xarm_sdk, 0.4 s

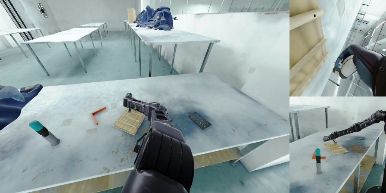R 403 -691 65, -29 -82 -49, 96 -28 -10, 0, tips 15 33 90, 16 43 92, 5 36 60, -8 34 54, -17 33 49. Base. Head -70 39. Camera 79 -84 639, 26 -73 -63, -94 -33 0
arm.set_servo_cartesian([402.7, -691.3, 65.0, -168.6, 60.0, 83.8])
arm.set_gripper_position(0)
arm.move_thumb(14.9, 32.6, 90.2)
arm.move_index(15.9, 43.2, 91.7)
arm.move_middle(4.9, 36.3, 60.0)
arm.move_ring(-8.2, 34.1, 53.8)
arm.move_little(-17.3, 33.2, 48.5)
base.move(0.0, 0.0, 0.0)
head.move(-70.5, 39.1)

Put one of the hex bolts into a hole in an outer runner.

arm.set_servo_cartesian([403.8, -692.2, 53.7, -168.6, 60.0, 83.8])
arm.move_thumb(15.0, 33.3, 90.2)
arm.move_index(16.2, 42.0, 90.8)
arm.move_middle(5.2, 36.5, 59.9)
arm.move_ring(-8.2, 34.1, 53.4)
arm.move_little(-17.2, 33.2, 48.7)
head.move(-70.4, 39.1)
